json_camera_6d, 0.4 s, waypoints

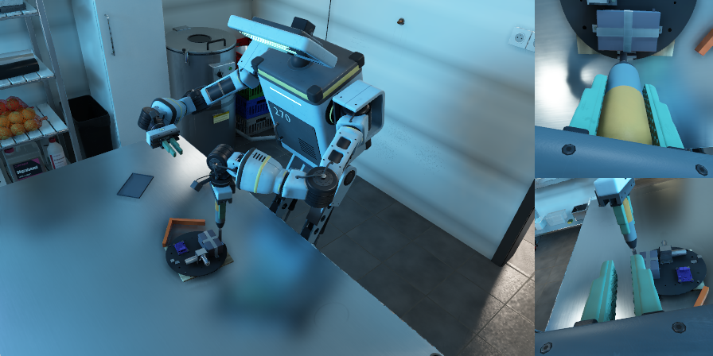R -323 -93 1530, 61 63 -48, -77 35 -53, 15. L -156 110 1416, -8 81 58, -33 -57 75, 34. Base. Camera 1113, 5 -80 -60
{"right": {"position": [-0.323, -0.093, 1.530], "rotation": [0.170, -0.692, -0.702, -0.772, 0.349, -0.531], "gripper": 0.015}, "left": {"position": [-0.156, 0.110, 1.416], "rotation": [-0.940, 0.134, -0.315, -0.333, -0.571, 0.751], "gripper": 0.034}, "base": [0.000, 0.000, 0.000]}

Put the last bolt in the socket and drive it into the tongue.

{"right": {"position": [-0.323, -0.093, 1.530], "rotation": [0.170, -0.692, -0.702, -0.773, 0.348, -0.531], "gripper": 0.015}, "left": {"position": [-0.156, 0.109, 1.416], "rotation": [-0.939, 0.127, -0.320, -0.333, -0.572, 0.750], "gripper": 0.000}, "base": [0.000, 0.000, 0.000]}
